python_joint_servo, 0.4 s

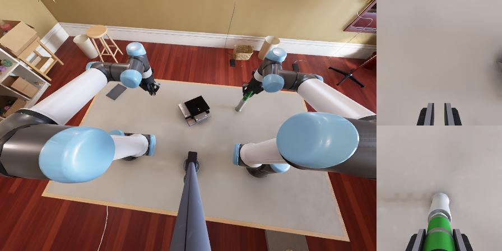R joints -5 -8 122 116 89 -5, 476 -318 183, 3 2 -100, 0 -100 -2, 31. L joints -2 -19 127 108 90 -2, 400 301 202, 0 0 -100, 0 -100 0, 12. Camera -100 7 842, 42 5 -91, 12 -99 0
right.servo_j([-0.089, -0.134, 2.133, 2.021, 1.552, -0.089])
right.gripper.move(0.031)
left.servo_j([-0.042, -0.325, 2.216, 1.883, 1.571, -0.040])
left.gripper.move(0.012)

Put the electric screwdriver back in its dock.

right.servo_j([-0.084, -0.133, 2.133, 2.023, 1.560, -0.085])
right.gripper.move(0.058)
